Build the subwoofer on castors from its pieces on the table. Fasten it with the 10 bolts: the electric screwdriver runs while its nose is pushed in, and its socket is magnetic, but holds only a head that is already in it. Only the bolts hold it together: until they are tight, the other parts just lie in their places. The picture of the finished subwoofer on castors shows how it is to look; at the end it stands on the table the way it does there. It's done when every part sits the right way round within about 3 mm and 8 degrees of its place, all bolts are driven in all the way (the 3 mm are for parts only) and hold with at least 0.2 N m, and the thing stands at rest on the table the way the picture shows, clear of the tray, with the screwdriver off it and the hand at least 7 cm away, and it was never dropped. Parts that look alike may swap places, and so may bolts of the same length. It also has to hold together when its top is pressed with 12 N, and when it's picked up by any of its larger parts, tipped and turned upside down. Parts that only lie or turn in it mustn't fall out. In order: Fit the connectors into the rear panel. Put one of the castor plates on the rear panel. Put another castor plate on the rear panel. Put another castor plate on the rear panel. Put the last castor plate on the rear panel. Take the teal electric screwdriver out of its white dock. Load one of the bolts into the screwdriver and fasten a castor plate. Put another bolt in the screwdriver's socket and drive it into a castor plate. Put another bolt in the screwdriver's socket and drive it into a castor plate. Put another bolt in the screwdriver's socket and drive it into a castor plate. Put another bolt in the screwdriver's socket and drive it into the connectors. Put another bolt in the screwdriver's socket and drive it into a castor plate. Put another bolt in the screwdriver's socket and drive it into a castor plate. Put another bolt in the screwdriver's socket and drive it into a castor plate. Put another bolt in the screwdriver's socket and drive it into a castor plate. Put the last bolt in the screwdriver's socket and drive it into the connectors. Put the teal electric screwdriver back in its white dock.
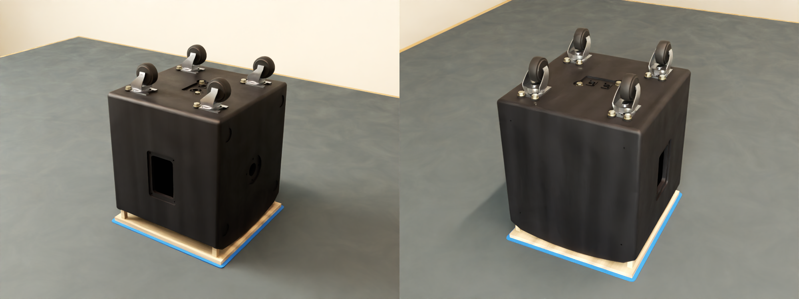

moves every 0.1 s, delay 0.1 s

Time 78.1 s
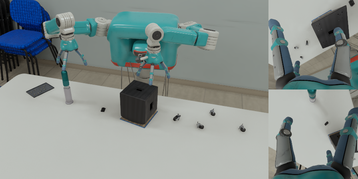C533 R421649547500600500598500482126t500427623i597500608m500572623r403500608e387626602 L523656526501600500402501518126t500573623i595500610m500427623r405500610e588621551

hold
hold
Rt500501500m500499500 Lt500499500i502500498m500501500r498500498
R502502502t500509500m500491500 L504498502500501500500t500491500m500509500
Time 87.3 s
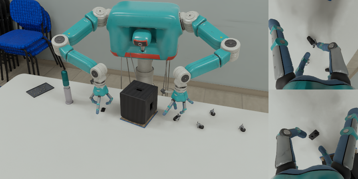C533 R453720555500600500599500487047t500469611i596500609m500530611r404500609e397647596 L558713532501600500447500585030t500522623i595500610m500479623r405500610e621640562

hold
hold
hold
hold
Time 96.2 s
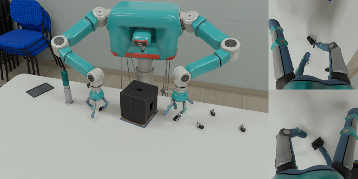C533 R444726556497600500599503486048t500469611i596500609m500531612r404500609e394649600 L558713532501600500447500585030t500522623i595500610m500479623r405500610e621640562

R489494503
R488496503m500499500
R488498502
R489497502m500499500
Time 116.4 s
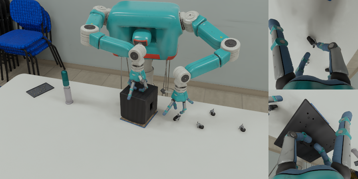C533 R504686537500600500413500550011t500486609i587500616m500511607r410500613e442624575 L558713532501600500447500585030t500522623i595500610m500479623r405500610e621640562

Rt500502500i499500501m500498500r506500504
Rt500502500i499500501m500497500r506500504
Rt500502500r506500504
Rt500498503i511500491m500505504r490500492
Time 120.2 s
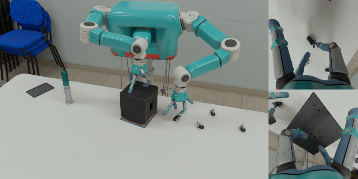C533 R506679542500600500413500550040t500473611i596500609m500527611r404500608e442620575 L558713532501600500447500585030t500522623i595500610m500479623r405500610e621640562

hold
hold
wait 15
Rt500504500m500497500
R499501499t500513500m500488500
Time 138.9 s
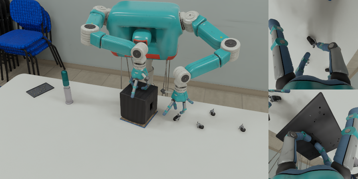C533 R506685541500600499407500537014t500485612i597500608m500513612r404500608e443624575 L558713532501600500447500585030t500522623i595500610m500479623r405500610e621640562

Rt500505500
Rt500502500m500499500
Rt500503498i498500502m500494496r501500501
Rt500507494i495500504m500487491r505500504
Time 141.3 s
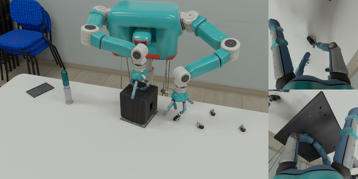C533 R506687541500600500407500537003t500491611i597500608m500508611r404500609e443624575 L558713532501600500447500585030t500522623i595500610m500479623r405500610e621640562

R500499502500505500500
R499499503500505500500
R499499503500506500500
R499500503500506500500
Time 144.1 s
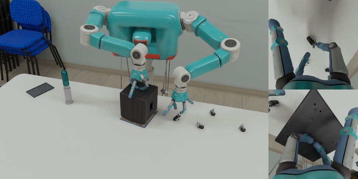C533 R506687542500600500413500549004t500491611i597500608m500509611r404500609e442624575 L558713532501600500447500585030t500522623i595500610m500479623r405500610e621640562

hold
hold
hold
hold
hold
hold
Rt500497503
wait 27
Rt500497502
hold
hold
hold
hold
R500499500
R499499500
hold
R499500501
R499500501t500498502
R498499501
Rt500499502
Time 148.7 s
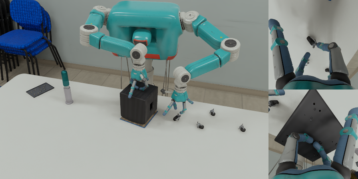C533 R506687542500600500413501549005t500490611i597500608m500509611r404500609e441624575 L558713532501600500447500585030t500522623i595500610m500479623r405500610e621640562

R499500501
Rt500501500
hold
R500499500t500501500
hold
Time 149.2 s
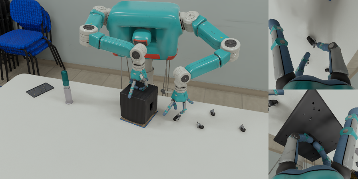C533 R505687542500600500413500549004t500491612i597500608m500509611r404500609e441625575 L558713532501600500447500585030t500522623i595500610m500479623r405500610e621640562

hold
R501498501t500500499
hold
hold
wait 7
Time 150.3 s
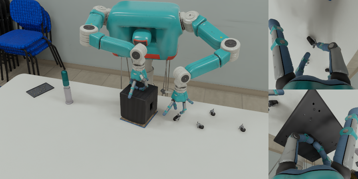C533 R505687542500600500413500549004t500491611i597500608m500509611r404500609e441625575 L558713532501600500447500585030t500522623i595500610m500479623r405500610e621640562

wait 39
R500496501
R500494501t500499500m500501500
R500489501t500490500m500510500
R501484502t500482501m500518500
R502483502t500483500m500518500
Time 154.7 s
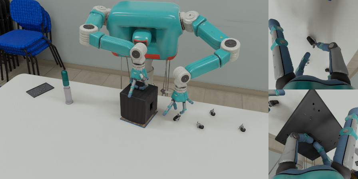C533 R505684542500600500413500549014t500486611i596500608m500513611r404500609e441622575 L558713532501600500447500585030t500522623i595500610m500479623r405500610e621640562

R501483501t500489500
R500487500
hold
hold
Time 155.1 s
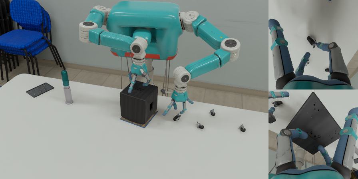C533 R506679542500600500413500549043t500471611i596500608m500528611r404500609e441620575 L558713532501600500447500585030t500522623i595500610m500479623r405500610e621640562

hold
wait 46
R498497502500499500500t500503500m500494500
R492496504500495500500t500510500m500488500
R483493506500490500500t500512500m500488500e482493502
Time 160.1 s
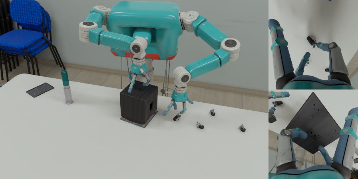C533 R505678542500600500412500547040t500473611i596500608m500526611r404500609e439620575 L558713532501600500447500585030t500522623i595500610m500479623r405500610e621640562

R470489510500484500500t500511500m500488500
R460486513500479500500t500508500m500495500
R455484515500476500500t500502500m500495500
R453484516500475501500t500503500
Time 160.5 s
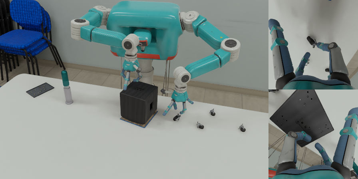C533 R491674546500600499403500523015t500486612i596500608m500514611r404500609e423616579 L558713532501600500447500585030t500522623i595500610m500479623r405500610e621640562

R452484516500474501500t500501498i499500501m500495497
R452484516500474500500t500507495i497500503m500489492r504500503
R452484516501474500500t500501500i500500499m500501500r499500500
R452484516501474501500i501500499
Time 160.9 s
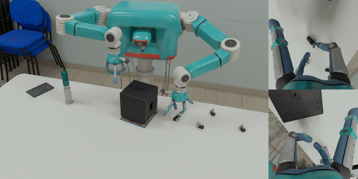C533 R470668553500600499401500484003t500490608i595500610m500507607r406500610e403613588 L558713532501600500447500585030t500522623i595500610m500479623r405500610e621640562

R451484517500474501500
R451483517500475500500
R451483516501475500500m500501501
R452484515501474501500
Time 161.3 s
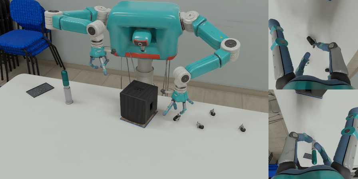C533 R448661560500600499414500448011t500488611i597500608m500512611r404500608e387610603 L558713532501600500447500585030t500522623i595500610m500479623r405500610e621640562

R454485515500475501500
R459486513500478500500e480492535
R470489510500484500500
R482492506500490500500
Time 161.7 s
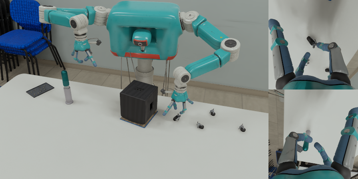C533 R429656565500600499437499422011t500488611i597500608m500513611r404500608e378607618 L558713532501600500447500585030t500522623i595500610m500479623r405500610e621640562

R492496503
hold
hold
hold
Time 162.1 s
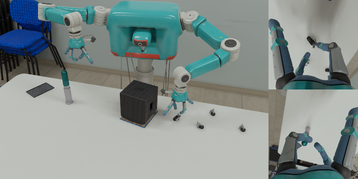C533 R426655566500600499442499419011t500488611i597500608m500513611r404500608e377607620 L558713532501600500447500585030t500522623i595500610m500479623r405500610e621640562

hold
hold
R500498501500499500500
hold
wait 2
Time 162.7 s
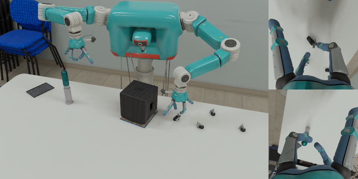C533 R426655566500600499443499418011t500488611i597500608m500513611r404500608e377607619 L558713532501600500447500585030t500522623i595500610m500479623r405500610e621640562

hold
hold
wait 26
L500499501
L500503501
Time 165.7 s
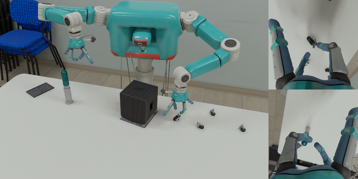C533 R426655566500600499443499418011t500488611i597500608m500513611r404500608e377607619 L558713532501600500447500585030t500522623i595500610m500479623r405500610e621640562

L500508501
L501513500500499500500
L501515500
L501514501
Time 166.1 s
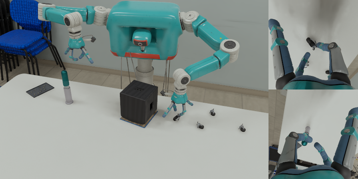C533 R426655566500600499443499418011t500488611i597500608m500513611r404500608e377607620 L558719532501600500446500584030t500522623i595500610m500479623r405500610e620643562

L501511501
L500507501
L500503501
hold
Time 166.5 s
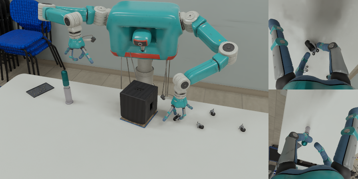C533 R426655566500600499443499418011t500488611i597500608m500513611r404500608e377607620 L558723532501600500447500585030t500522623i595500610m500479623r405500610e619645562

hold
Lt500498500m500502500r498500498
Lt500495500m500505500
hold
Lt500495500m500505500r498500498
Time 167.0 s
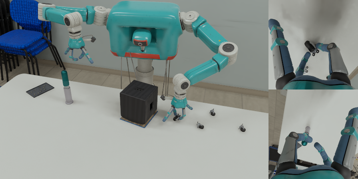C533 R426655566500600499443499418011t500488611i597500608m500513611r404500608e377607620 L558723532501600500447500585022t500517623i595500610m500482623r406500610e620645562

Lt500495500m500505500
Lt500495500m500505500
Lt500500499m500503500
Lt500497498i501500499m500506497r498500499
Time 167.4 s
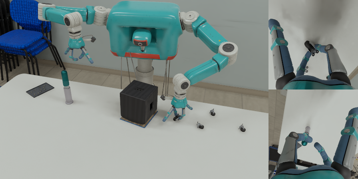C533 R426655566500600499443499418011t500488611i597500608m500513611r404500608e377607620 L558723532501600500447500584017t500515624i595500610m500485624r406500611e620645562

Lt500496497i498500501m500507496r501500501
Lt500494498i497500502r502500502
Li497500502r503500503
Lt500495499
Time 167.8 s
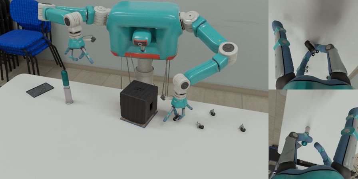C533 R426655566500600499443499418011t500488611i597500608m500513611r404500608e377607620 L559723532501600500447500584015t500514623i588500615m500486623r408500612e620645562

Lt500496498i501500499r503500502
hold
hold
Li503500498
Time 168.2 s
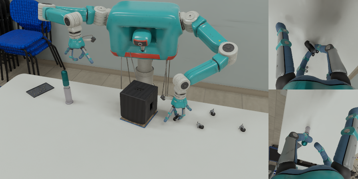C533 R426655566500600499443499418011t500488611i597500608m500513611r404500608e377607620 L558723532501600500447500585015t500514623i587500616m500486623r413500616e620645562

hold
L501499501
L502500502
L503500503
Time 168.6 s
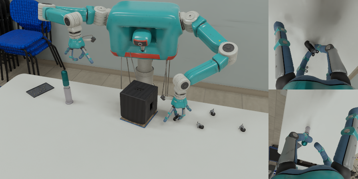C533 R426655566500600499443499418011t500488611i597500608m500513611r404500608e377607620 L559724533501600500447500584015t500514623i589500614m500486623r414500617e620645563

L503499503m500506498
L503500502
L503500502
L503500502
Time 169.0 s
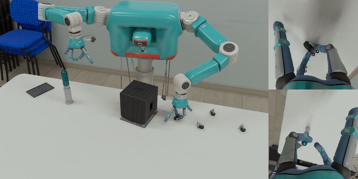C533 R426655566500600499443499418011t500488611i597500608m500513611r404500608e377607620 L560724533501600500447500584015t500514623i590500614m500486623r414500617e621645563

L503500502
L502501502
L502501502
L502501502
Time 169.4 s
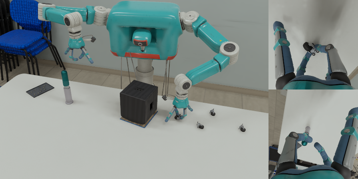C533 R426655566500600499443499418011t500488611i597500608m500513611r404500608e377607620 L561725534501600500447500585015t500514623i590500614m500486623r414500617e622646564

L502501502
hold
L501500501
L501501502m500506497
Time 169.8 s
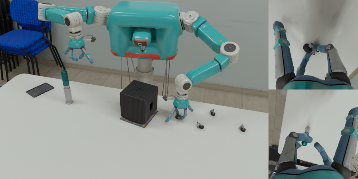C533 R426655566500600499443499418011t500488611i597500608m500513611r404500608e377607620 L562726534501600500447500585015t500514623i590500614m500486623r414500617e622646564

L502501502
L501500501
hold
hold
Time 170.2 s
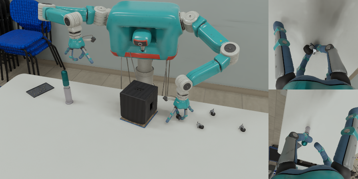C533 R426655566500600499443499418011t500488611i597500608m500513611r404500608e377607620 L562726535501600500447500584015t500514623i590500614m500486623r414500617e622646564

hold
hold
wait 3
L500499501t500497499m500504498r497500498
Lt500499500m500501500r499500500
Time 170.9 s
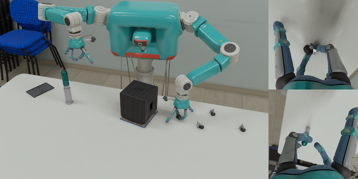C533 R426655566500600499443499418011t500488611i597500608m500513611r404500608e377607620 L562726535501600500447500584015t500514623i590500614m500486623r414500617e622646564

Lt500501500m500499500
Lt500503500m500498500
Lt500504500m500497500r501500501
Lt500505500i501500499m500495500r499500500
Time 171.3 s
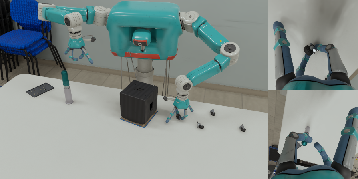C533 R426655566500600499443499418011t500488611i597500608m500513611r404500608e377607620 L562727535501600500447500585020t500517623i590500614m500483623r414500617e622646564

Lt500504500i504500497m500495500r495500496
Lr495500496
Li506500495r496500497
Lt500501500i504500497r491500493
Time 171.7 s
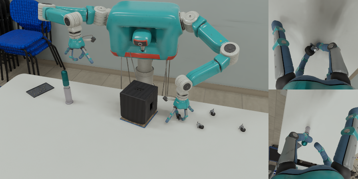C533 R426655566500600499443499418011t500488611i597500608m500513611r404500608e377607620 L562727535501600500447500585029t500521623i593500612m500479623r412500615e622646564

Li503500497
Lr494500495
L500497500
L500496500r498500498
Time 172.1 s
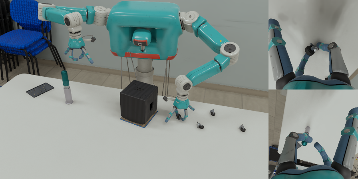C533 R426655566500600499443499418011t500488611i597500608m500513611r404500608e377607620 L562726535501600500447500585030t500522623i595500609m500479623r405500610e622646564

L500492500
L501486501
L501480501r498500498
L501475501
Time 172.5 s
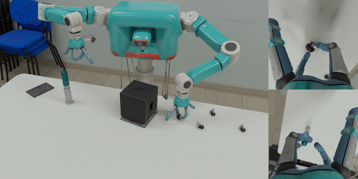C533 R426655566500600499443499418011t500488611i597500608m500513611r404500608e377607620 L562722535500600500447500584030t500522623i596500609m500479623r406500610e624644564

L501476501
L500485501
L500494501
hold
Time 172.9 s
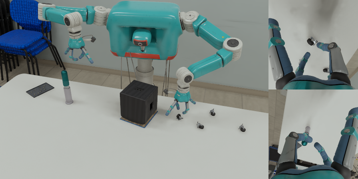C533 R426655566500600499443499418011t500488611i597500608m500513611r404500608e377607620 L562715535501600500447500585030t500522623i596500609m500479623r406500610e625640564

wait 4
Lm500499500
Lt500507502i497500502m500492502r501500500
Lt500524505i490500508m500476505r508500506
Lt500538503i482500512m500460502r516500510
Lt500538498i481500511m500458497r517500509
